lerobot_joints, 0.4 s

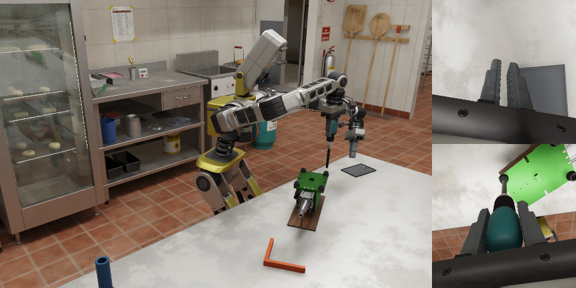R joints 114 22 -90 78 -70 103 -106, 470 -87 302, 0 0 -100, -27 -96 0, 35. L joints 75 50 -73 87 -80 75 67, 515 197 111, 9 -46 -88, -54 72 -43, 10. Torso joints 330. Base. Camera 799 -1554 798, -47 81 -35, 86 51 -1
{"right_j1.pos": 113.9, "right_j2.pos": 21.8, "right_j3.pos": -89.7, "right_j4.pos": 78.1, "right_j5.pos": -69.9, "right_j6.pos": 103.3, "right_j7.pos": -105.8, "right_grip.pos": 31, "left_j1.pos": 74.7, "left_j2.pos": 50.4, "left_j3.pos": -72.7, "left_j4.pos": 86.8, "left_j5.pos": -80.0, "left_j6.pos": 75.2, "left_j7.pos": 67.1, "left_grip.pos": 9, "t1.pos": 329.8, "forward.pos": 0.0, "left.pos": 0.0, "turn_left.pos": 0.0}

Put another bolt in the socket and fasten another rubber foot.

{"right_j1.pos": 114.0, "right_j2.pos": 21.8, "right_j3.pos": -89.6, "right_j4.pos": 78.0, "right_j5.pos": -69.8, "right_j6.pos": 103.4, "right_j7.pos": -105.8, "right_grip.pos": 23, "left_j1.pos": 79.8, "left_j2.pos": 41.9, "left_j3.pos": -80.3, "left_j4.pos": 76.6, "left_j5.pos": -90.6, "left_j6.pos": 82.8, "left_j7.pos": 101.8, "left_grip.pos": 9, "t1.pos": 329.9, "forward.pos": 0.0, "left.pos": 0.0, "turn_left.pos": 0.0}
